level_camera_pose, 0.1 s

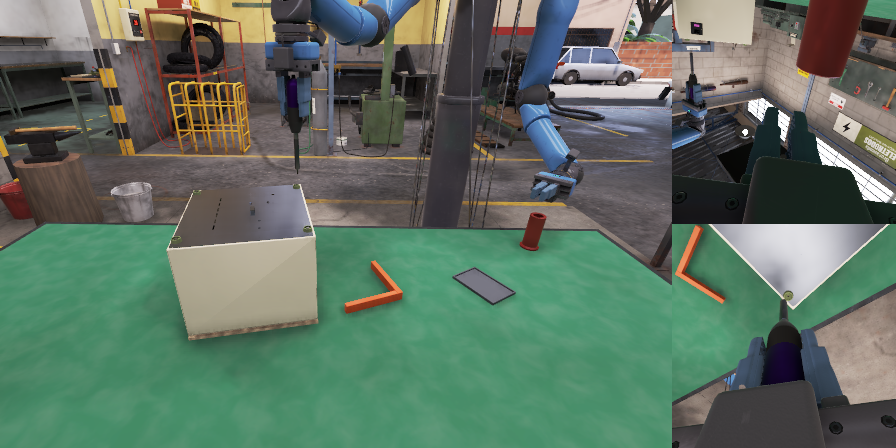R -84 117 735, 0 100 0, -93 0 37, 31. L 548 347 852, -75 1 -66, 66 -1 -75, 12. Base. Camera 492, 0 46 89, 100 -1 0
R479529434500600500407500537031 L637587463425501434566499425012 B500500500

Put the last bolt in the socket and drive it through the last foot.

R479529434500600500407500537021
